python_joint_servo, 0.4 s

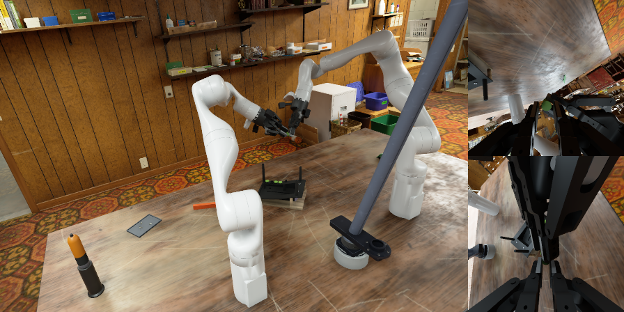R joints -27 52 -51 75 0 77 54, 530 -180 216, -29 56 -77, 85 -23 -48, 10. L joints 16 60 -20 48 -36 80 131, 542 -136 225, -41 -69 -60, 61 -69 38, 23. Camera -446 567 708, 82 -37 -44, -45 -89 -9
right.servo_j([-0.470, 0.905, -0.886, 1.301, -0.008, 1.344, 0.944])
right.gripper.move(0.010)
left.servo_j([0.273, 1.052, -0.350, 0.844, -0.629, 1.395, 2.285])
left.gripper.move(0.023)

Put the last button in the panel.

right.gripper.move(0.000)
left.servo_j([0.279, 1.049, -0.347, 0.845, -0.626, 1.390, 2.281])
